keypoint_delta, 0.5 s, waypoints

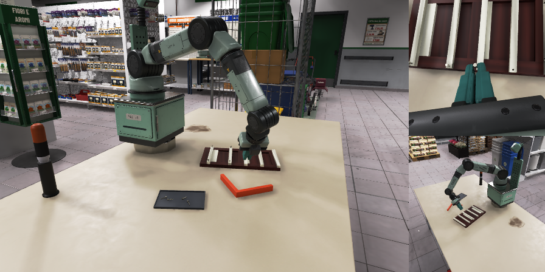R 161 388 927, -8 79 60, 99 2 11, 6. Camera 450, 0 32 95, 100 0 0

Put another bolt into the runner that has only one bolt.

R502517501507499503495499502
